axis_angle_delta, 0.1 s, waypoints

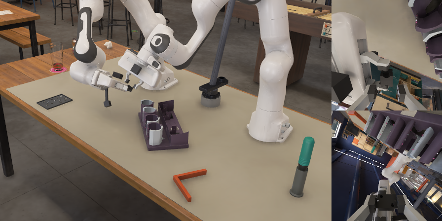R 457 -121 178, -36 93 -12, -78 -37 -50, 33. L 445 -106 205, 58 -14 -81, -22 92 -32, 34. Camera 1479 1068 888, -65 -61 -46, -70 72 4

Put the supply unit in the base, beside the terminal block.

right position: 0.0 0.0 0.0; gripper: 2.7
left position: 0.3 -0.2 -0.5; rotation: 0.12 -0.88 0.45 0.2
